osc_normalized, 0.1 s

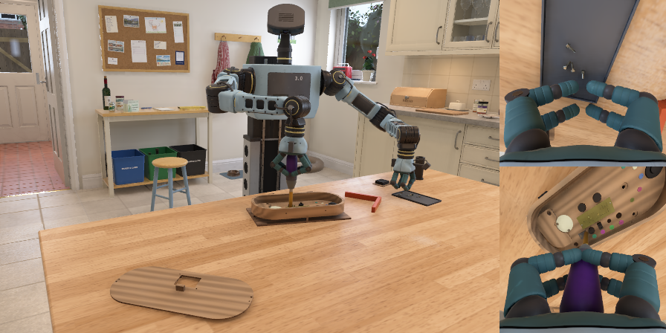R 571 -193 897, 0 -4 -100, 57 82 -3, 0, tips 19 -8 105, 19 6 104, -19 11 106, -19 -11 107. L 471 334 778, 2 1 -100, 50 -87 0, 8, tips 19 12 109, 19 -12 109, -19 -12 109, -19 12 109. Base. Camera 1621 -702 1228, -91 32 -25, 33 94 2

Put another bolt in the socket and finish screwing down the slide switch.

[-0.009, -0.039, -0.002, 0.095, -0.026, 0.000, 1.00, 0.000, 0.000, 0.000, 0.000, 0.000, 0.000, 0.000, 0.000, 0.000, 0.000, 0.000, 0.000, 0.000, 0.000, 0.000, 0.000, 0.000, 0.000, 0.85, 0.000, 0.000, 0.000, 0.000, 0.000, 0.000, 0.000, 0.000, 0.000, 0.000, 0.000, 0.000, 0.000, 0.000, 0.000]
